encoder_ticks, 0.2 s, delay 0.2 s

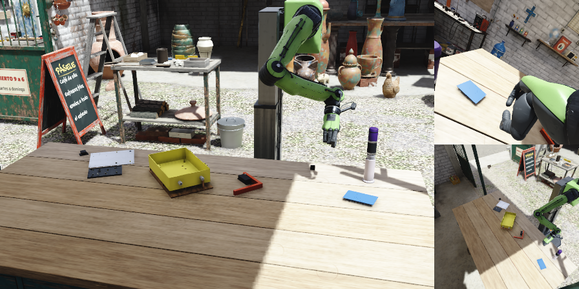R joints -39 55 118 -94 127, 229 -499 911, 5 -19 -98, -9 -98 19, 3, tips 17 34 107, 18 60 108, 7 44 74, -10 40 66. Torso joints 829. Base. Camera 244 -2216 1590, -26 89 -37, 96 27 -3
1601,2669,3395,975,3492,3,17,34,107,18,60,108,7,44,74,-10,40,66,829,0,0,2048

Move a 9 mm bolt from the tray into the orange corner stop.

1578,2678,3396,977,3519,3,17,34,107,18,60,108,7,44,74,-10,41,65,829,-59,0,2047
